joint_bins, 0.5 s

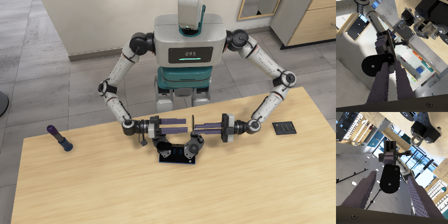R joints 22 41 -29 103 -50 60 -108, 420 -40 209, 0 100 0, -86 0 -50, 68. L joints 53 52 -74 98 -13 45 -54, 438 21 202, 1 -100 0, 62 0 -78, 14. Torso joints 320. Base. Camera 926 -127 1114, -54 1 -84, 4 100 -1

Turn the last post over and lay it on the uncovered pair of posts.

130 125 126 127 126 126 129 115 128 128 128 128 128 128 128 1 128 128 128 128
